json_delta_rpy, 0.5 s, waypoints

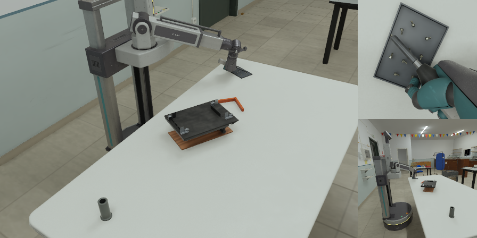R 399 445 30, -68 55 -49, 35 -35 -87, 0, tips 36 65 102, 19 31 73, 6 29 74, -8 26 70, -20 27 69. Base. Camera 1379 -1503 1103, -49 66 -57, 82 56 -4

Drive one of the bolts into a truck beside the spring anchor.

{"arm": {"position": {"x": -15.7, "y": -16.7, "z": 16.9}, "rotation": {"roll": -1.4, "pitch": -0.3, "yaw": 1.2}, "thumb": {"thumb_x": -2.2, "thumb_y": 6.8, "thumb_z": -3.9}, "index": {"index_x": 0.8, "index_y": -1.0, "index_z": -13.0}, "middle": {"middle_x": 0.3, "middle_y": -0.1, "middle_z": -2.0}, "ring": {"ring_x": -0.1, "ring_y": 3.0, "ring_z": -17.9}, "little": {"little_x": 2.0, "little_y": 0.0, "little_z": -18.0}}, "base": {"forward": 0.0, "left": 0.1, "turn_left": 0.0}}
